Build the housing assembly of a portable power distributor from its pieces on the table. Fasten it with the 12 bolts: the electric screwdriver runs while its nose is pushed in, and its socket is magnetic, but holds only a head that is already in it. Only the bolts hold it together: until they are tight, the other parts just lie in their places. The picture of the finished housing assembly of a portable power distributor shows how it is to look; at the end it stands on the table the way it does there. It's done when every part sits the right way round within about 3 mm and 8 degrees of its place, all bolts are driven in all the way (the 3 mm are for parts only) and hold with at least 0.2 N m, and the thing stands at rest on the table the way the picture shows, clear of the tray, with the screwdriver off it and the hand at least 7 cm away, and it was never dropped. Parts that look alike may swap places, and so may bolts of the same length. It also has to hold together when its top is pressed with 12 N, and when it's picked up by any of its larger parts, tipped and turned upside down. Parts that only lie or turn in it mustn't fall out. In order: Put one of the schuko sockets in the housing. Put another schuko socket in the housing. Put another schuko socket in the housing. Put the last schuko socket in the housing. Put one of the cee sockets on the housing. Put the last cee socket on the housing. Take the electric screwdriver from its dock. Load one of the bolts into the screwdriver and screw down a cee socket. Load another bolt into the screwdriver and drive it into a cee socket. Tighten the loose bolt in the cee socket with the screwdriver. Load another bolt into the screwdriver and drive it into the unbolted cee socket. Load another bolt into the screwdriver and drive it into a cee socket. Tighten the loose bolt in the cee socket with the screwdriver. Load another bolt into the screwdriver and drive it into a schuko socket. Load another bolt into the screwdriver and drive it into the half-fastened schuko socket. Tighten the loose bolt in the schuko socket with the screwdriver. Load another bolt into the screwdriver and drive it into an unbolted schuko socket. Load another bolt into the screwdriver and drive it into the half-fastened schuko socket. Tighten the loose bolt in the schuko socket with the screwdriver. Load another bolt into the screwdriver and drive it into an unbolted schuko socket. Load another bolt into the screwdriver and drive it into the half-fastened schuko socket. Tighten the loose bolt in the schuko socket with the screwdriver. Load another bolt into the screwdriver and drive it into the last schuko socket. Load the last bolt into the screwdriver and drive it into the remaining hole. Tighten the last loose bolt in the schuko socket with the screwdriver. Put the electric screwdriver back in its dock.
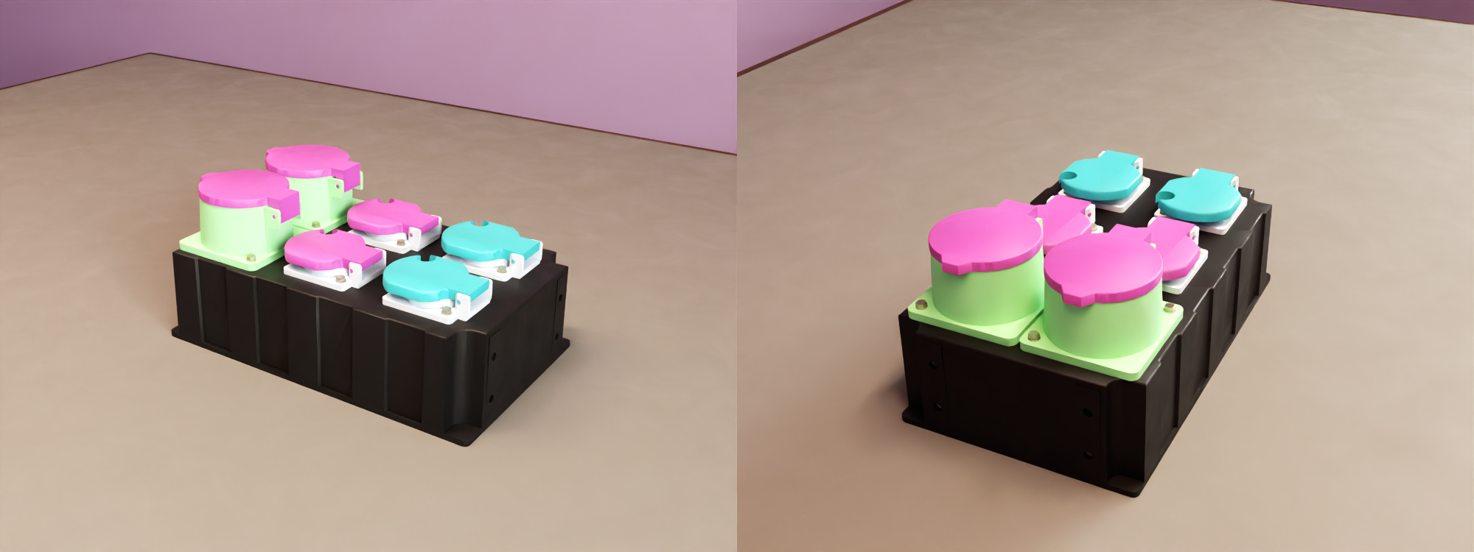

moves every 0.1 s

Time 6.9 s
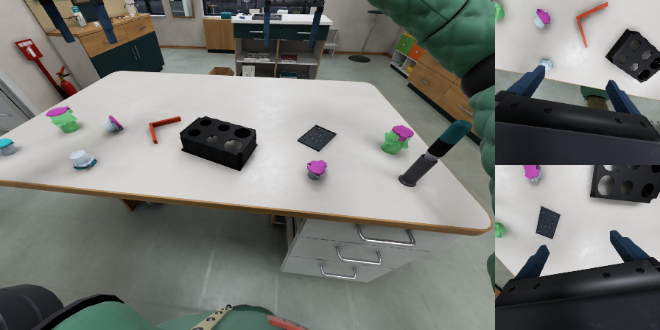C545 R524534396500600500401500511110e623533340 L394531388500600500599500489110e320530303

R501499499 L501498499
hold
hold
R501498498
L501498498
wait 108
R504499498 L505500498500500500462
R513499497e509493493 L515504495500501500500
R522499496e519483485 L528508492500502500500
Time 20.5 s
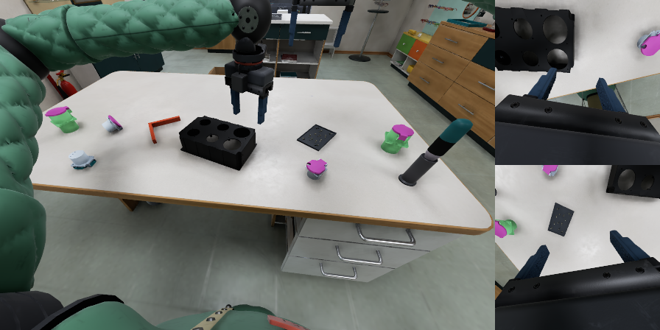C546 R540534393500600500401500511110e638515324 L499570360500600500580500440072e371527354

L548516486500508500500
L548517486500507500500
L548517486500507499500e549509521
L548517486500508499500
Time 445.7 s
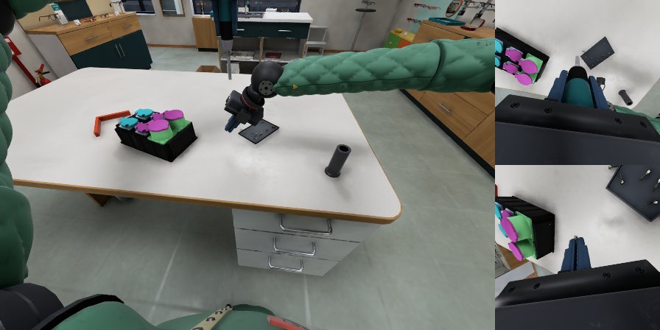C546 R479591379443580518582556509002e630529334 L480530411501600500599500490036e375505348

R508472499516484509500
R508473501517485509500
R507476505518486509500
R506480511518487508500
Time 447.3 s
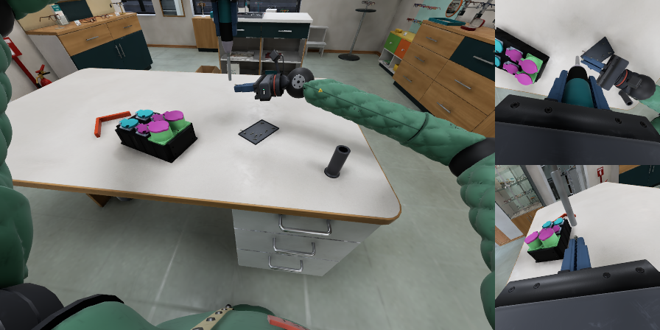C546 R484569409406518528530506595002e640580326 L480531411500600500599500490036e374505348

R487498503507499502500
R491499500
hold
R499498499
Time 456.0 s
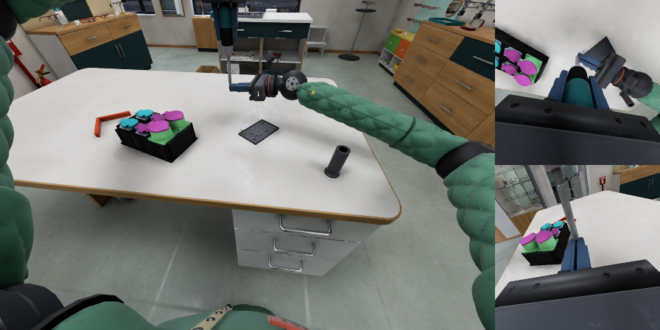C546 R480569411405514528529500596002e636583328 L480534411500600500599500490036e374507348

L500492499
R500499499 L500492499
hold
L501496498
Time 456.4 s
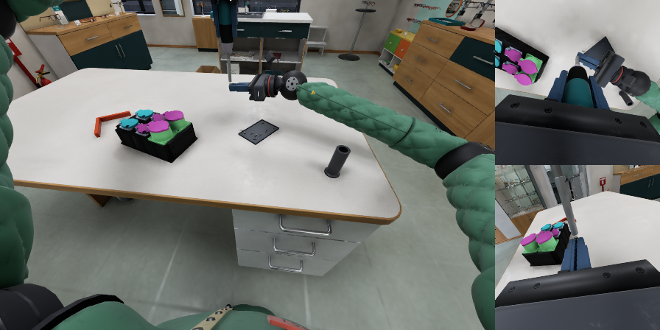C546 R480569411405514528529500596002e636584328 L480532411500600500599500490036e374506348

hold
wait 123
L500494499
L501486499
L501480499e509493502
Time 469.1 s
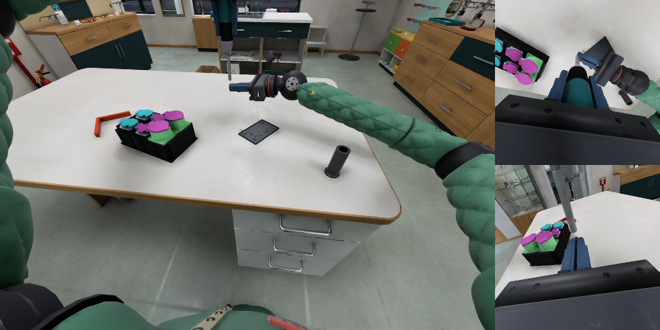C546 R480569411405514528529500596002e636584328 L480530411501600500599499490036e375506348

L501480498
L501484498
R500499499 L501491499
hold
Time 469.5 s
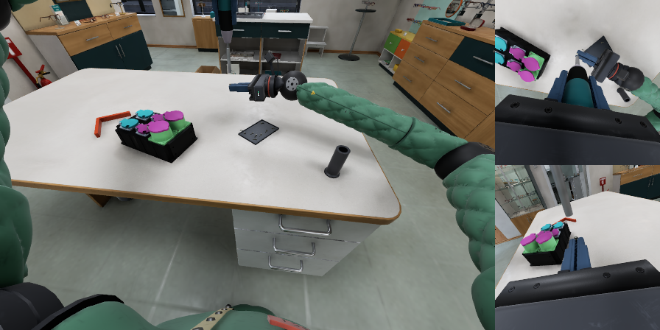C546 R480569411405514528529500596002e636584328 L480524411500600500599500490036e376503348

hold
L500497498
hold
hold
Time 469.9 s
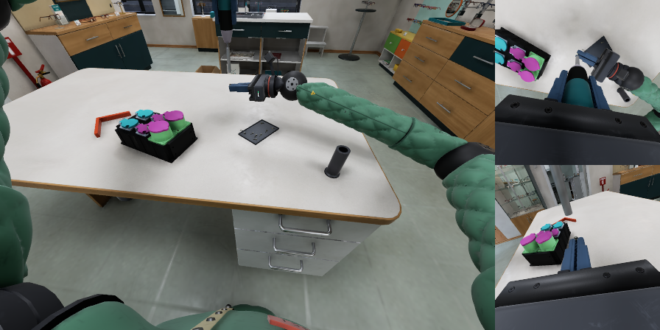C546 R480570411405514528529500596002e636584328 L480524411500600500599500490036e376503347

hold
hold
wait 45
L501499499
R500499498500500501500 L500506499
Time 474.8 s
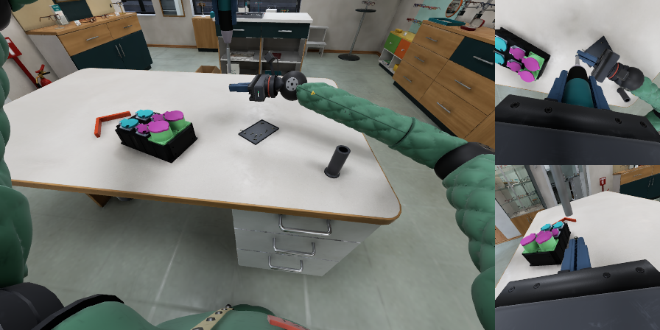C546 R480570411405514528529500596002e636584328 L480525411500600500599500490036e376503348

R501499499501500503500 L500514499
R500498499501499504500 L499516499
R500498499501500504500 L499513499
L500506498
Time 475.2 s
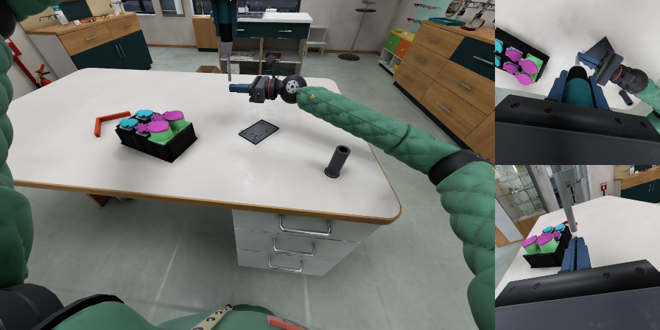C546 R480570411404509528528501596002e635589327 L480531411500600500599500490036e374506348

hold
R500497498
L500497499
hold
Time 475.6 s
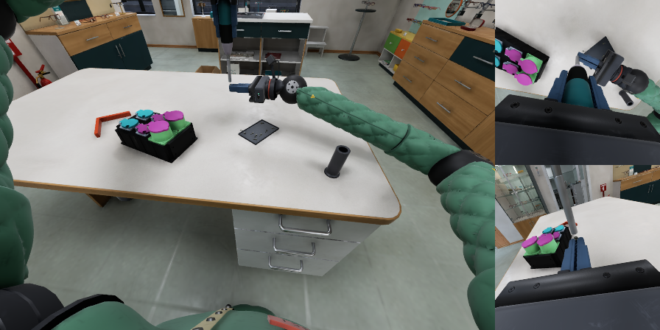C546 R480569411404509528528501596002e635590327 L480532411500600500599500490036e374507348

hold
hold
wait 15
L501498499
L501500499
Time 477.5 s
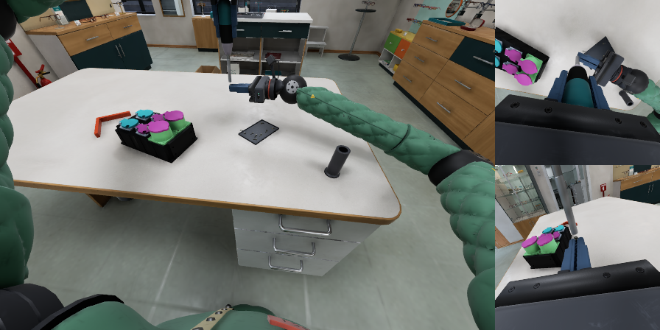C546 R480570411404509528528501596002e635590327 L480532411500600500599500490036e374507348

L501501498
L501500498e504502503
L501499499
L500499499
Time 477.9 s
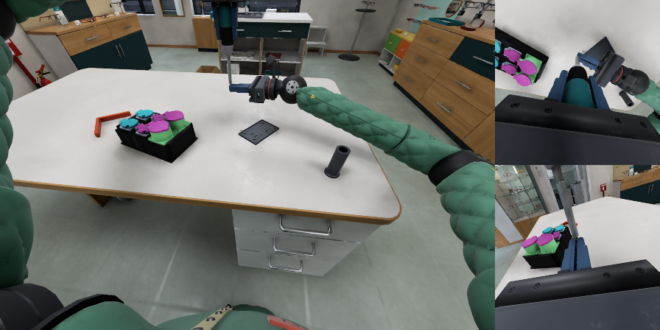C546 R480570411404509528528501596002e635590327 L480534411500600500599500490036e374507348

L500501499
L500502498
L501503498
L501503498
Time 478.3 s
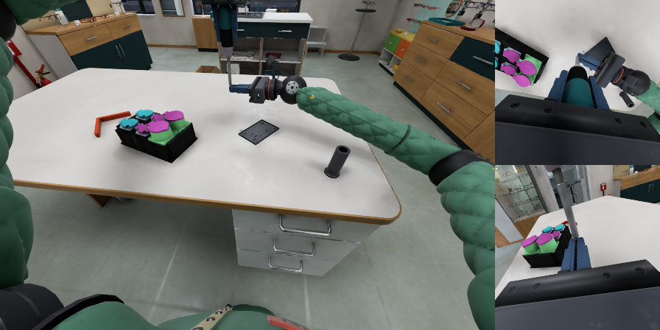C546 R480570411405509528528501596002e635589327 L480535411500600501599500490036e373507348

L501504499
hold
R500496499501500501504
hold
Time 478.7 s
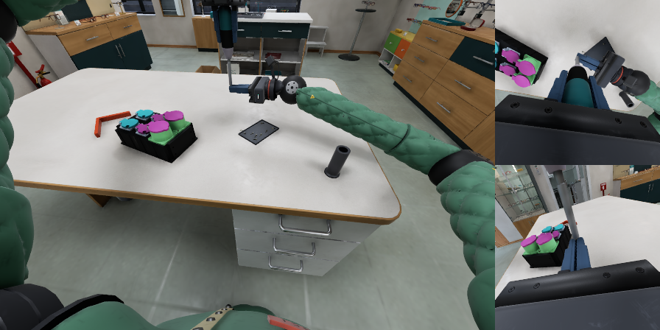C546 R480570411405510528528500596002e635589327 L480535411501600500599499490036e373508348

L500501498
L501498498
L500496498
hold
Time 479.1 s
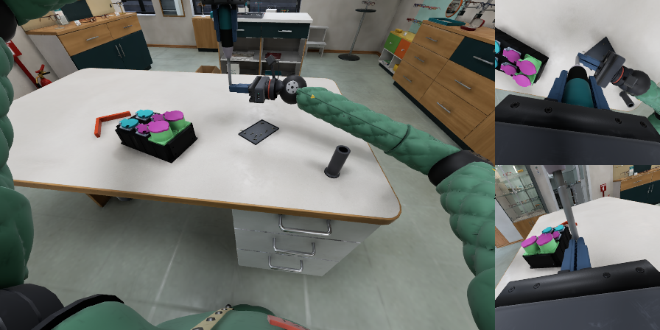C546 R480570411404509528528500596002e635590327 L480535411501600501599499490036e373507348

hold
L501499499
hold
hold
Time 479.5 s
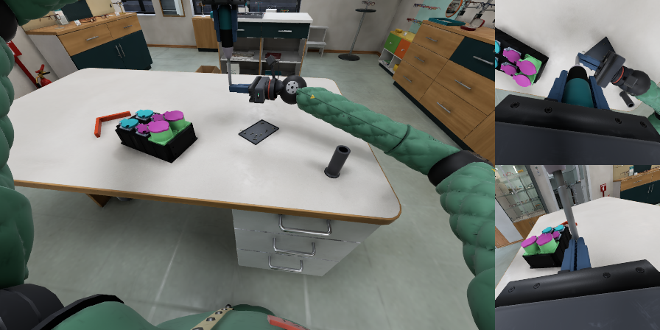C546 R480570411404509528528500596002e635590327 L480535411500600500599500490036e373507348

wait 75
R500498499500500500514
R500498499500500500509
hold
hold
hold
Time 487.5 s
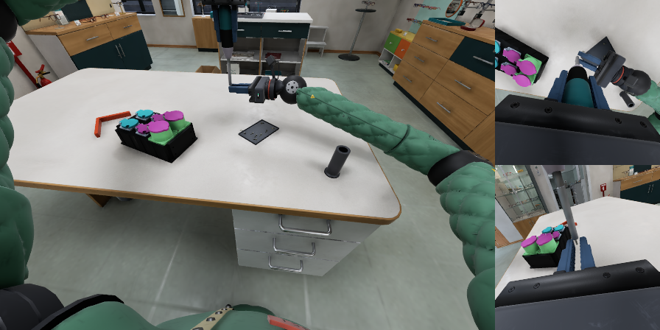C546 R480570411404509528528500596011e635590327 L480535411500600500599500490036e373508348

hold
R502497498499500500500 L498497498
R509493496496500499500 L489496494
R515487494492501498500 L479495488
